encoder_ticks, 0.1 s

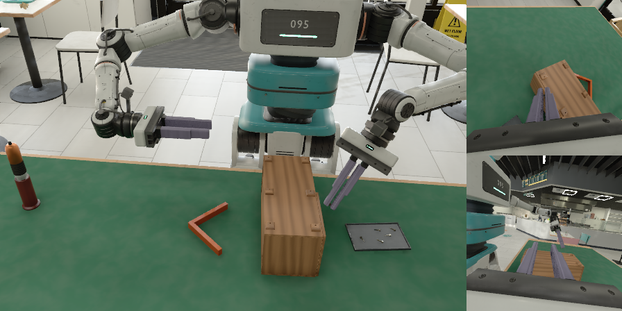R joints 27 73 -47 93 -12 76 -109, 386 -220 267, 0 100 0, 100 0 0, 34. L joints 78 49 -87 109 -106 51 47, 524 93 176, 36 -46 -81, -34 -88 34, 6. Torso joints 387. Base. Camera 1275 -68 813, -82 -8 -57, -10 99 1
2353,2884,1510,3101,1916,2908,813,34,2935,2602,1056,3287,841,2632,2584,6,387,0,0,2048

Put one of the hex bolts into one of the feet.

2354,2884,1510,3100,1915,2909,814,34,2922,2558,1083,3212,933,2552,2338,0,387,0,0,2048
